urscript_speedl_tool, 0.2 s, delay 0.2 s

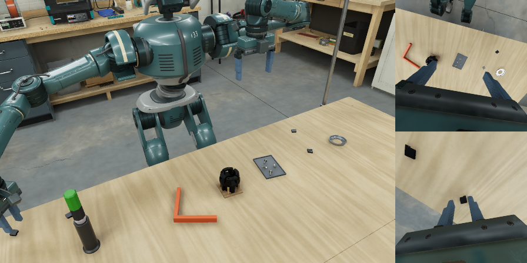R -579 675 555, 0 100 0, -17 1 -99, 32. L 169 380 904, 0 100 0, 89 0 46, 110. Base. Camera 721, -3 56 83, 100 5 0

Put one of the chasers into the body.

speedl(in_tool([0.000, -0.001, 0.005, 0.00, 0.00, 0.00]), a=5) # right
rq_move(180) # right
speedl(in_tool([0.000, 0.000, 0.000, 0.00, 0.00, 0.00]), a=5) # left
rq_move(0) # left
set_base([0.000, 0.000, 0.00])
